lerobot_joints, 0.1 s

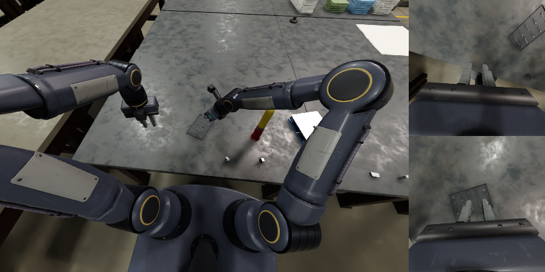R joints -7 44 19 103 -40 17 -3, 511 42 106, 32 46 -83, 82 -57 0, 24. L joints -3 4 -2 114 -22 64 26, 363 261 203, -1 0 -100, 26 -97 0, 24. Torso joints 455. Base. Camera 40 8 692, 51 5 -86, 11 -99 0
{"right_j1.pos": -7.3, "right_j2.pos": 43.7, "right_j3.pos": 19.1, "right_j4.pos": 103.1, "right_j5.pos": -40.4, "right_j6.pos": 17.2, "right_j7.pos": -3.0, "right_grip.pos": 22, "left_j1.pos": -3.2, "left_j2.pos": 4.3, "left_j3.pos": -2.0, "left_j4.pos": 113.6, "left_j5.pos": -22.4, "left_j6.pos": 64.1, "left_j7.pos": 26.2, "left_grip.pos": 21, "t1.pos": 454.5, "forward.pos": 0.0, "left.pos": 0.0, "turn_left.pos": 0.0}

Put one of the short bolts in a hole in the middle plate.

{"right_j1.pos": -3.4, "right_j2.pos": 47.2, "right_j3.pos": 20.5, "right_j4.pos": 101.3, "right_j5.pos": -41.9, "right_j6.pos": 14.3, "right_j7.pos": -7.2, "right_grip.pos": 12, "left_j1.pos": -3.2, "left_j2.pos": 4.4, "left_j3.pos": -2.0, "left_j4.pos": 113.6, "left_j5.pos": -22.4, "left_j6.pos": 64.2, "left_j7.pos": 26.2, "left_grip.pos": 21, "t1.pos": 454.5, "forward.pos": 0.0, "left.pos": 0.2, "turn_left.pos": 0.0}
